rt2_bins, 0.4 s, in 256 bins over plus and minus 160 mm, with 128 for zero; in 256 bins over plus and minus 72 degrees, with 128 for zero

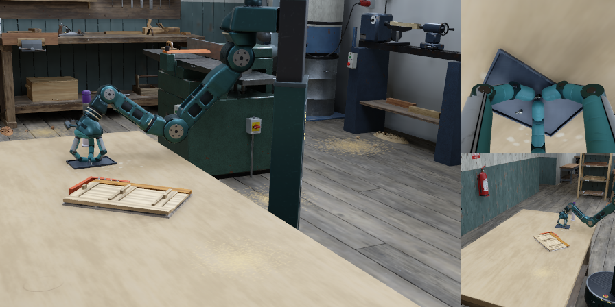R 548 238 1, 0 0 -100, -72 -69 0, 13, tips 0 -15 136, 13 8 136, -13 7 136. Base. Camera -239 2198 593, 14 -96 -26, -99 -16 3

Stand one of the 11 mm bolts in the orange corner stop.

0 128 128 128 128 128 128 253 128 130 126 125 127 125 131 126 126 128 128 128
